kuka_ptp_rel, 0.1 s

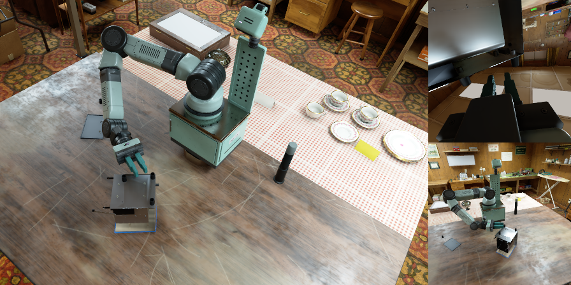R joints 79 80 53 125 43 42 26, 380 -5 228, 36 93 2, -93 36 2, 22. Camera 862 543 1198, -58 -33 -75, -59 80 10

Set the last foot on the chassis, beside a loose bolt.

PTP_REL {A1 1.80, A2 -2.63, A3 -0.10, A4 0.44, A5 -0.39, A6 -0.29, A7 -0.11}
GRIP(34.2)
